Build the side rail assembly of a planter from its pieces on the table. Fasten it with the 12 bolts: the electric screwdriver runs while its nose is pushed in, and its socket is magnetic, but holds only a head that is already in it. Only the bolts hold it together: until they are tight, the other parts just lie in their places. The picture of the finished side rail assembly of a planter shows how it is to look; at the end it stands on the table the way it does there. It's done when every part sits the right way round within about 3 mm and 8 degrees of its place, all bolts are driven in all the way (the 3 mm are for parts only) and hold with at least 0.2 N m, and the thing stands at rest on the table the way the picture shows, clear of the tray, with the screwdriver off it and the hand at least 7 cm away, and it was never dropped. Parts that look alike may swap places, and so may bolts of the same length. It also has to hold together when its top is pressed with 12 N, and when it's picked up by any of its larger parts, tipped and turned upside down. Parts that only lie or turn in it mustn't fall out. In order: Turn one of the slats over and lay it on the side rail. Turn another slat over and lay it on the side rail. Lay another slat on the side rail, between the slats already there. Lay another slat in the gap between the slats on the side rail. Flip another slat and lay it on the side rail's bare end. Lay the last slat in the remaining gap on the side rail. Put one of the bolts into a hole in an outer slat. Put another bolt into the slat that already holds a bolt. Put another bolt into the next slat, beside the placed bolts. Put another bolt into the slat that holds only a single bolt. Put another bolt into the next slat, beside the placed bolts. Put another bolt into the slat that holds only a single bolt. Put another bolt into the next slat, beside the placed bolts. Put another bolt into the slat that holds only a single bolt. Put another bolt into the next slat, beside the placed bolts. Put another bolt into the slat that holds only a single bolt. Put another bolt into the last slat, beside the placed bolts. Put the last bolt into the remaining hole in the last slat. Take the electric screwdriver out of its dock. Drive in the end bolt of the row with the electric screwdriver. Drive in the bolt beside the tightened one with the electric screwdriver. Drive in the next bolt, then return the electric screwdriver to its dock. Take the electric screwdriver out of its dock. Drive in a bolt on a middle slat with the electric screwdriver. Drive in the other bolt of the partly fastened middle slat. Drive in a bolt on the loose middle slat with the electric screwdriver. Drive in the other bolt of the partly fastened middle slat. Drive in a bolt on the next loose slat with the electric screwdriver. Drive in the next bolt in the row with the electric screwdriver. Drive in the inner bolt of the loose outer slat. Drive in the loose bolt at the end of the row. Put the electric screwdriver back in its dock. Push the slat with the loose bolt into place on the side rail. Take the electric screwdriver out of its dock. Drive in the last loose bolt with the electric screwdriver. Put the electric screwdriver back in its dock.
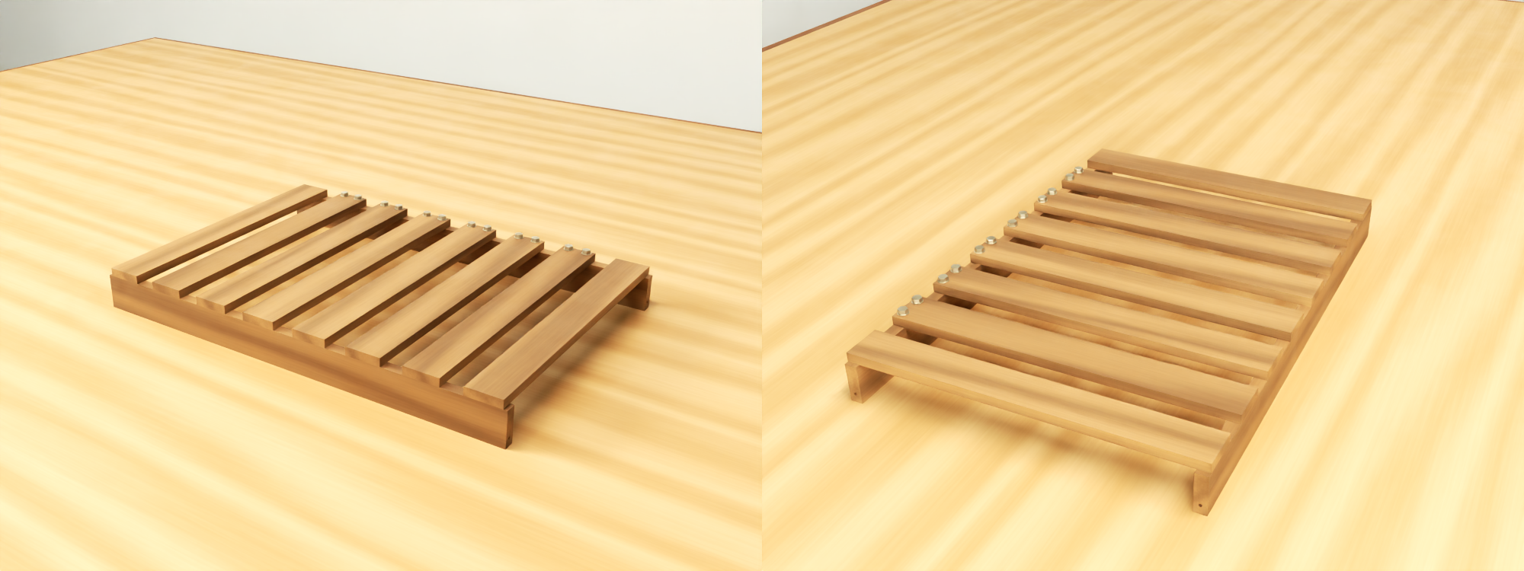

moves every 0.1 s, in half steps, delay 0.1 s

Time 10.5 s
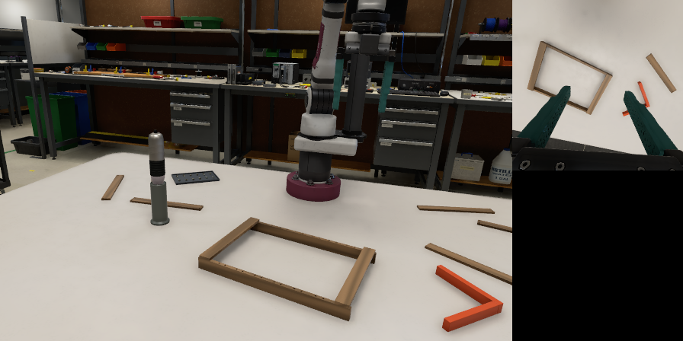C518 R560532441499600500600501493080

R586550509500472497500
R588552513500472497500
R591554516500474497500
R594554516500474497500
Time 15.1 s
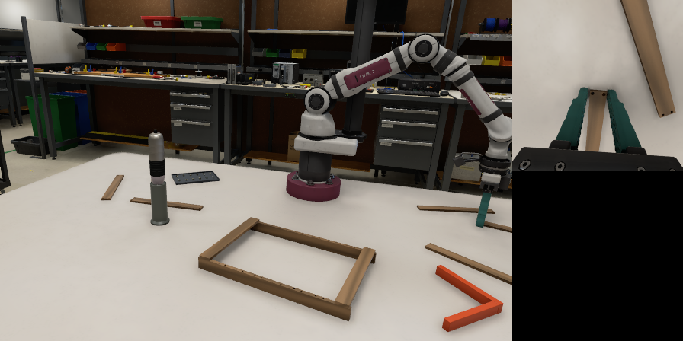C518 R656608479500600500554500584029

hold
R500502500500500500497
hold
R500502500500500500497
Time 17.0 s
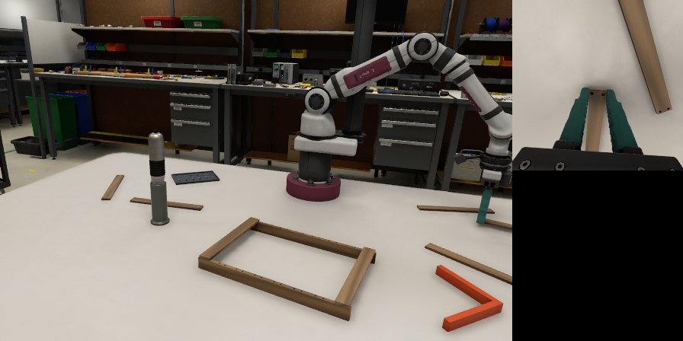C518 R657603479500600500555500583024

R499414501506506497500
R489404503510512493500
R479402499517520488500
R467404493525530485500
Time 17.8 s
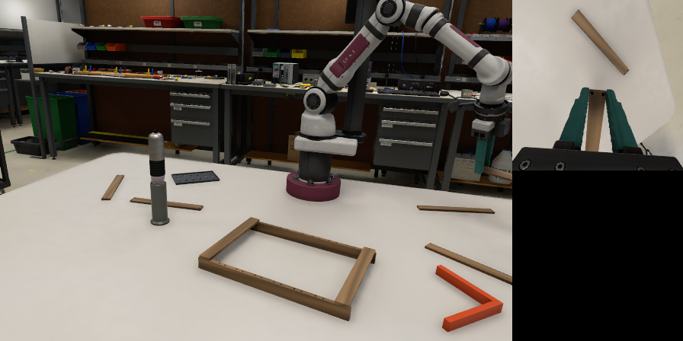C518 R646566477527592527579463548024

R463462495546542481500
R460470495546540484500
R459474494548538485500
R460478492551536485500
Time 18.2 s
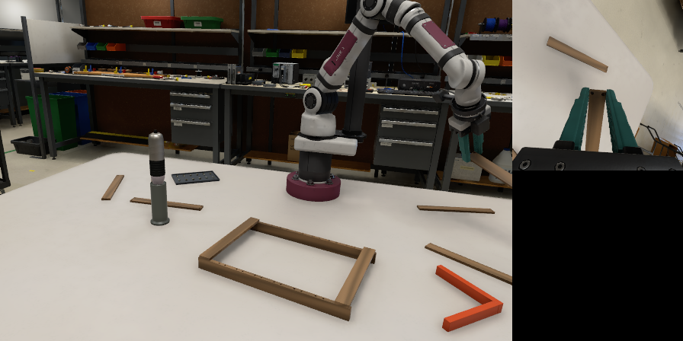C518 R637558476553571546581441500024

R462480491551534485500
R462480491554534485500
R462482491555530486500
R462488491556526485500
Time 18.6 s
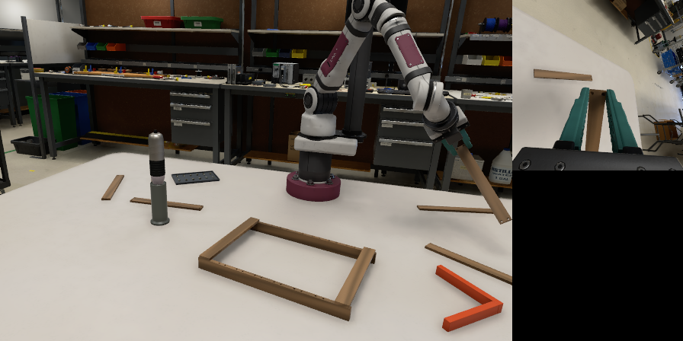C518 R628554473572543554568441456024

R462490491558522486500
R460490492558520486500
R459494494559516485500
R459498494561512484500
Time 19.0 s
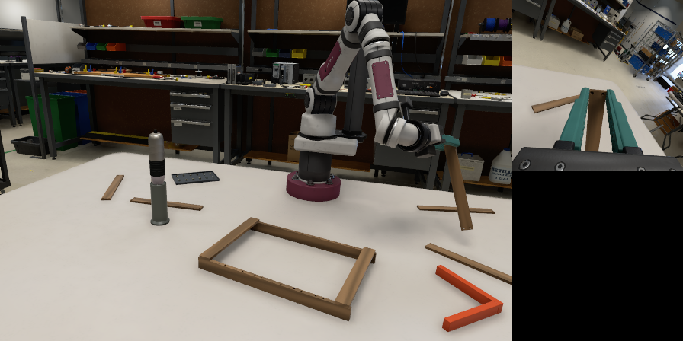C518 R619553472583509555554462425024

R460500492559510482500
R463502492556506482500
R465506493553502482500
R467512496546500484500
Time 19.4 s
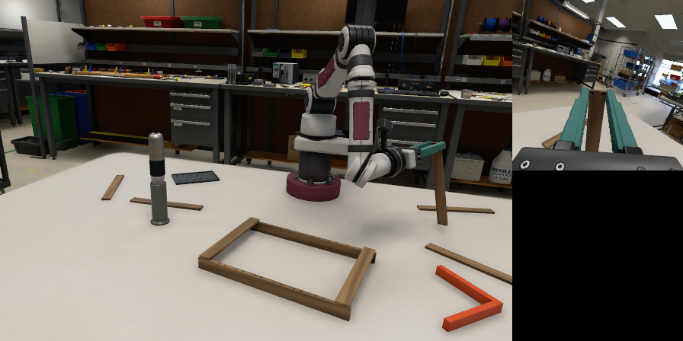C518 R611553470585479549547487413024

R475518498534500488500
R484524496518498493500
R482526493507498501500
R469522486499500510500
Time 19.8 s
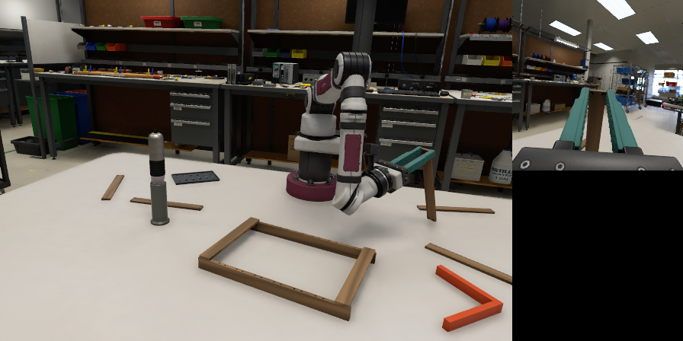C518 R605559469584468545547500412024

R457520478488500521500
R447528471479498536500
R443534467475500546500
R443536470472500549500
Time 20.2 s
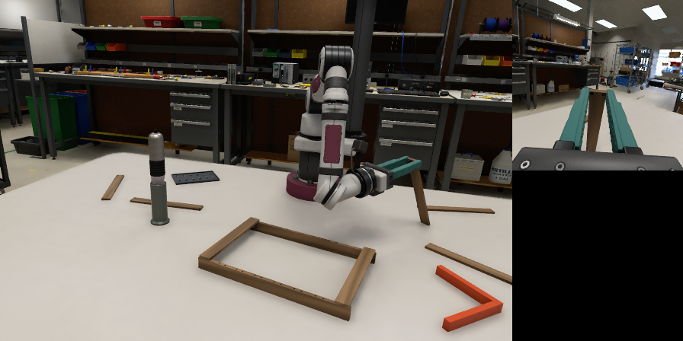C518 R595564463588493547547500412024

R447538474474500550500
R452538475474500550500
R454538478472500549500
R459542479474500550500
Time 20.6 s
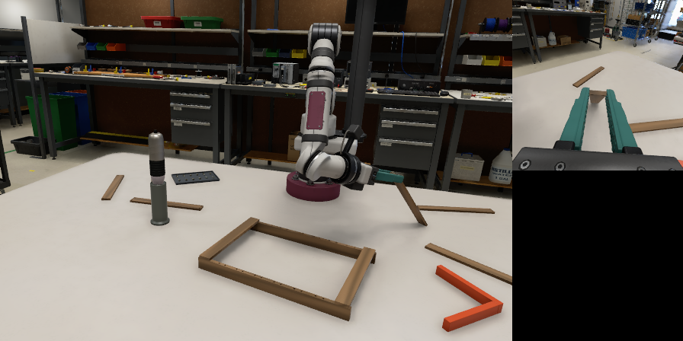C518 R584572458583534544547500412024

R461544479474500550507
R464546479474500550500
R467546482474500550500
R470546485473498551500
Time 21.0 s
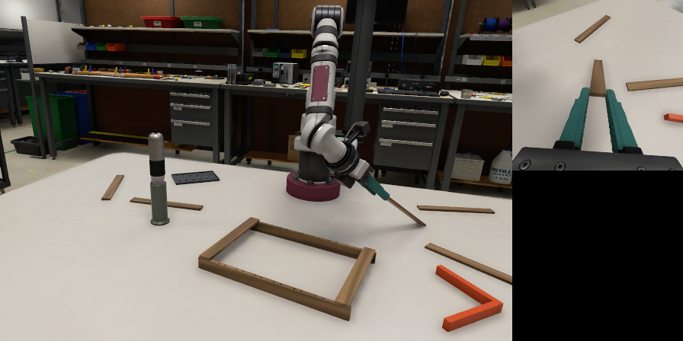C518 R576582453563569534547500412024

R473548485473498551500
R477550486474500550500
R483550489472500549500
R484552490472500549500
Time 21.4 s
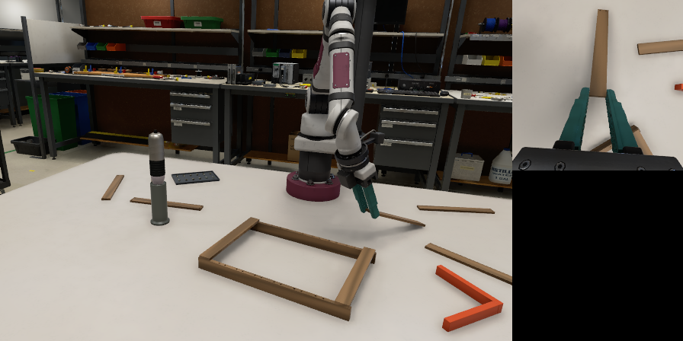C518 R571593450532593518547500412024

R487548493475500546500
R490542496479498539500
R494536497483498529500
R499532499489500517500
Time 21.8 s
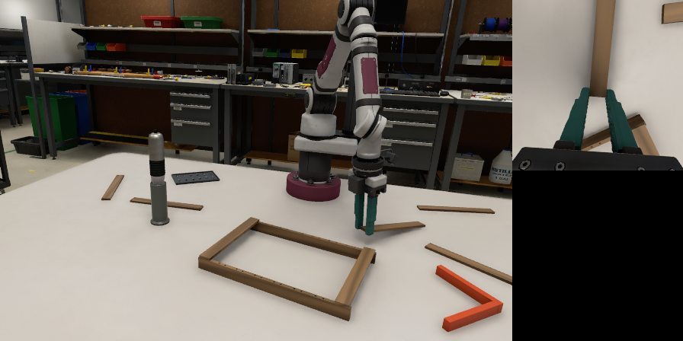C518 R569603449504600502548500412024

R500528500494500509500
R499522499499500504500
R497512500
hold
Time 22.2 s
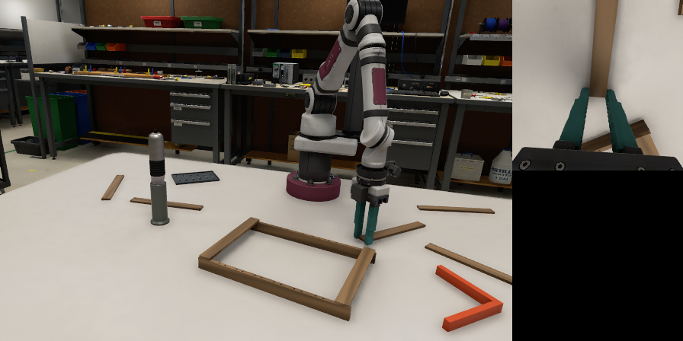C518 R569608449500600500548500412024

R500500500
hold
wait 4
R500492500500496500500
R499480499500492500500
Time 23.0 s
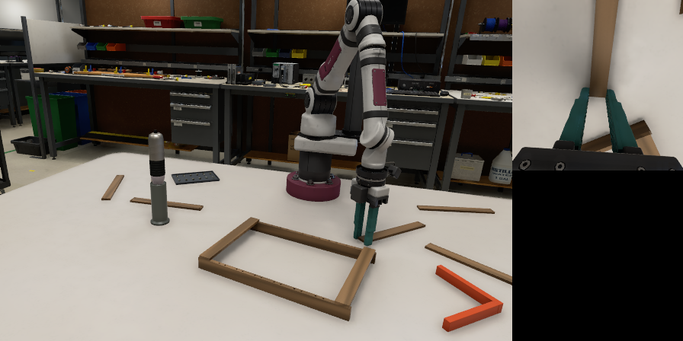C518 R569608449500600500548500412024

R497474497500478500500
R496472496500460500500
R493476493500448500500
R493482490500442500500
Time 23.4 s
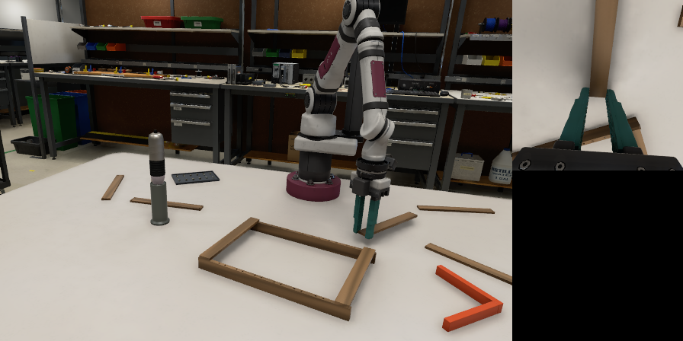C518 R568601448500600500571500429024

R494486489501440501500
R494488489501438501500
R493488490500436500500
R491490489500438500500
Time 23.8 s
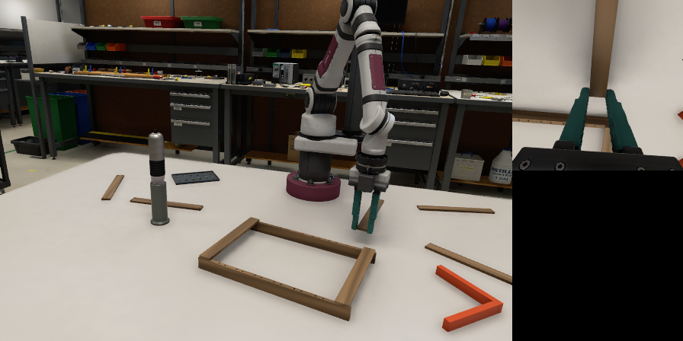C518 R566598445500600500595500470024

R494492489500438500500
R496492490500436500500
R494492489500438500500
R493496490500438500500
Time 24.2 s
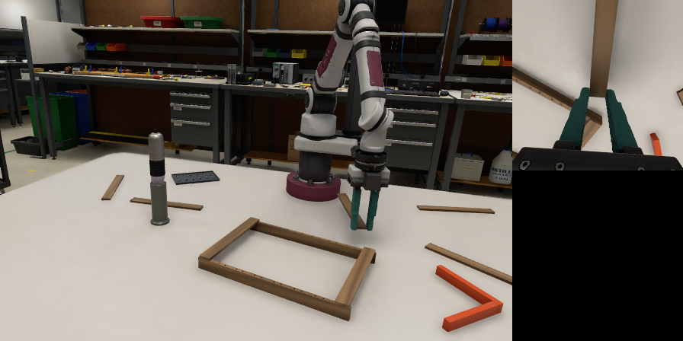C518 R565597443500600501599500512024

R493498490500438500500
R494496489500438500500
R494496489499438501500
R493498490499436501500
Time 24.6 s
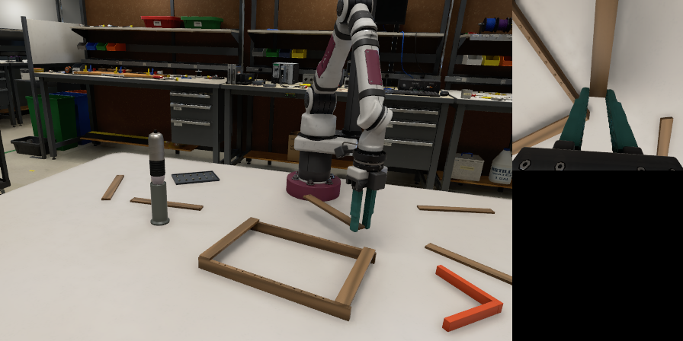C518 R564596441500600501582500557024

R493498490500436500500
R493498490500438500500
R493498490500438500500
R491498492500438500500
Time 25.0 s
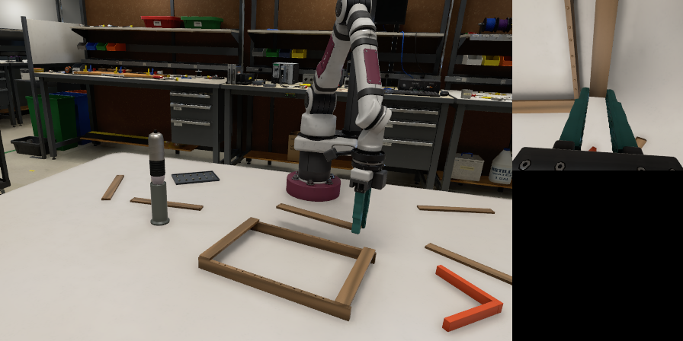C518 R562595439500600500541500591024

R491498492500438500500
R494498489499436501500
R494500489499436501500
R496500490500438500500
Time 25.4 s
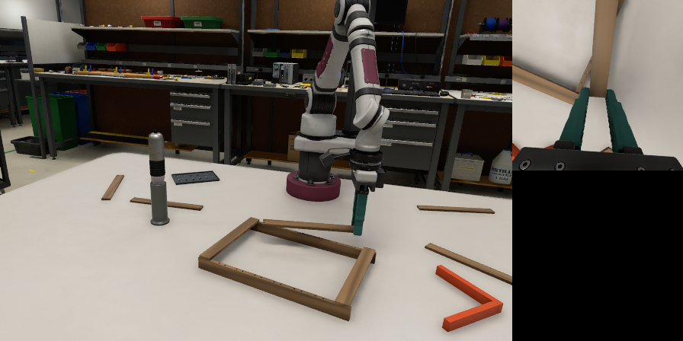C518 R561595437499600500499500600024

R494500492500438500500
R491502492500438500500
R491504489500438500500
R491506489500438500500
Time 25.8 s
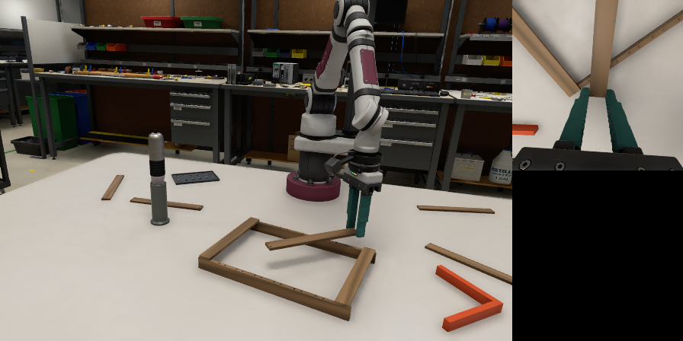C518 R559595435500600500453500588024

R493506490500442500500
R494508492499448501500
R496510493499458501500
R497512494499466499500
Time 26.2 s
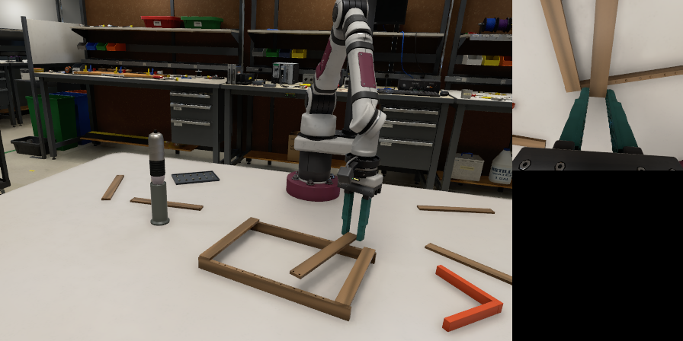C518 R557597433499600500421499561024

R497514494499476499500
R499516496500488500500
R499514499
R500506500500498500500
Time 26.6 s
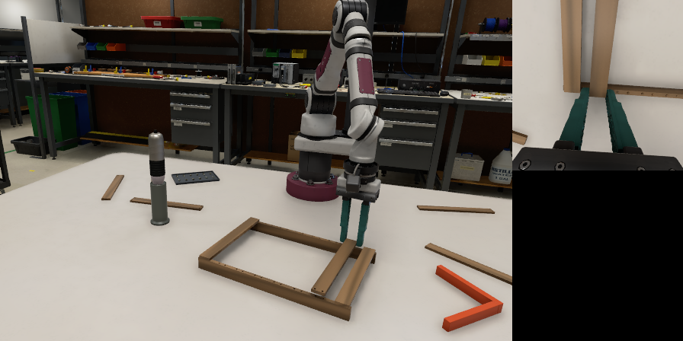C518 R557601432500600500412500548024

hold
hold
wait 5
R500502500
R500504500
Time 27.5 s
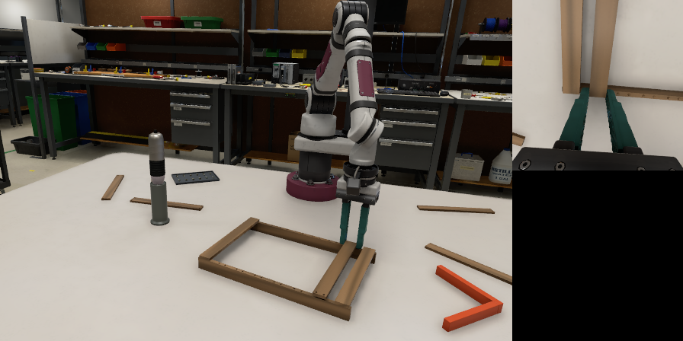C518 R557601432500600500412500547024

hold
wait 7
R500502500
hold
hold
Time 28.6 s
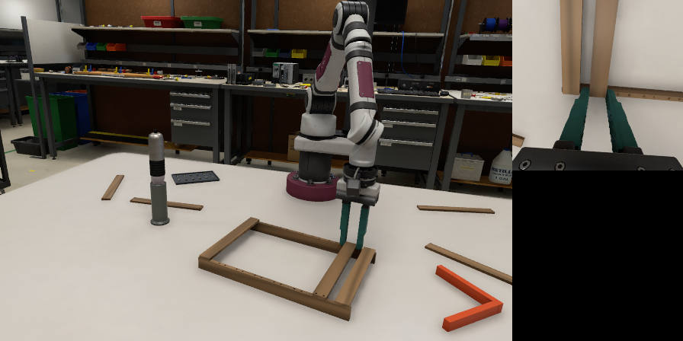C518 R557602432500600500412500547024

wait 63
R500500500500500500515
R500500500500500500507
hold
hold
R500498500
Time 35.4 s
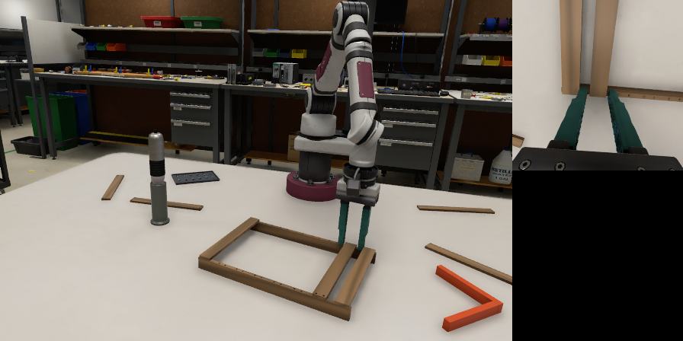C518 R557602432500600500412500547031

R499486501
R493474504500506500500
R475474515500520503500
R455478526501536504503
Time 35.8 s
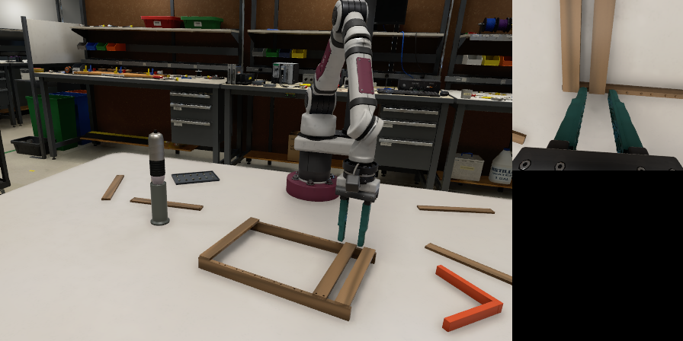C518 R556598433499600500414500551031

R440484533503550503500
R428490539504560504500
R427494544503564506500
R429496545501566504500
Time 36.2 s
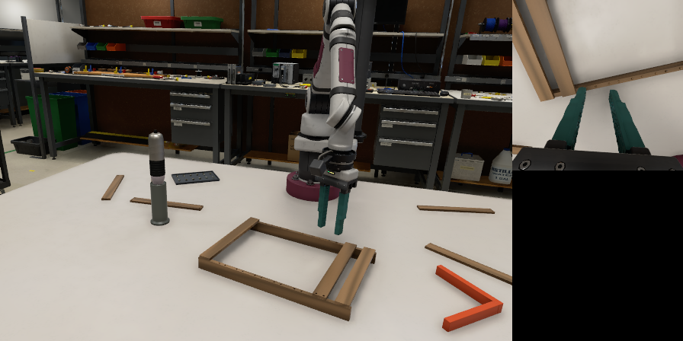C518 R542595440498600502440497580034

R426498545501566504500
R423500545503566503500
R426500545503564503500
R430502546503564503500
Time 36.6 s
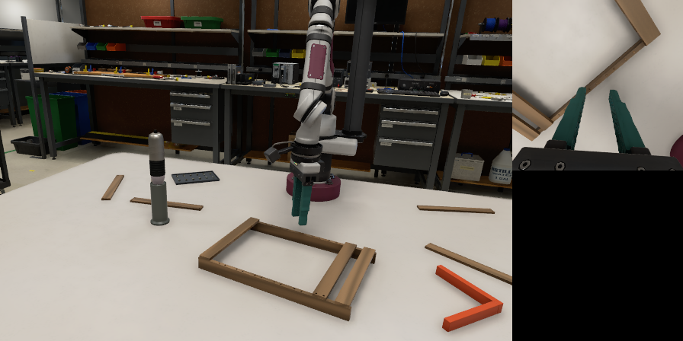C518 R526594450498600503486496599034

R430500546503566503500
R429498545501566501500
R429500545501564501500
R429504545501564501500
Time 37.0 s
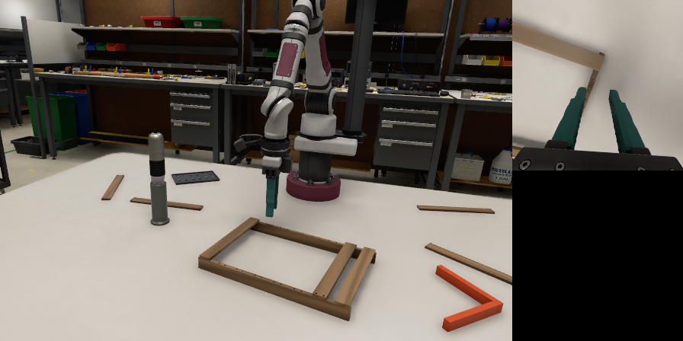C518 R510594460501600504535496594034

R430504544501566501500
R431502542501566501500
R430504541501566501500
R433506541503564503500
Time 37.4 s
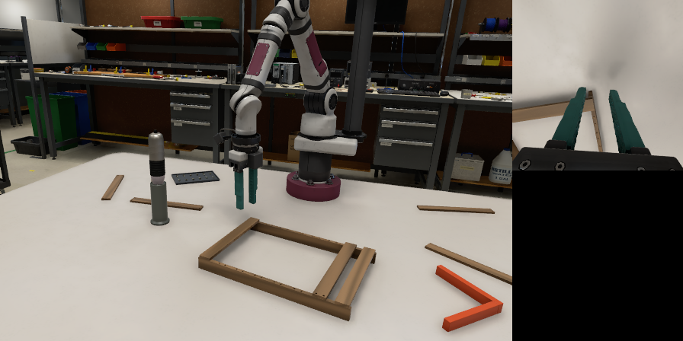C518 R495595469503600503575495566034

R437504542503564503500
R438504543501566501500
R438506538501566501500
R437506534501564501500
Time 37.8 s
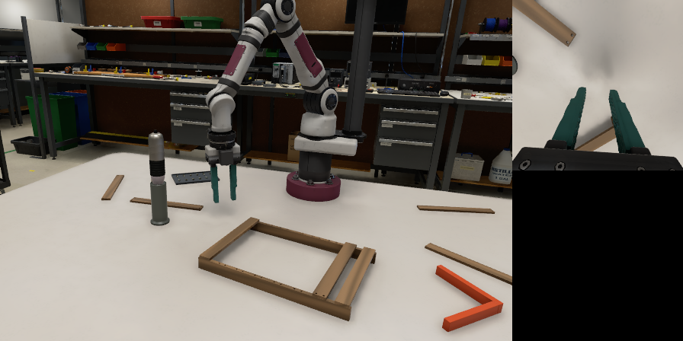C518 R481596478505600502597494522034

R435506532501564501500
R435506532503566500500
R435506532503566500500
R434506531501564501500
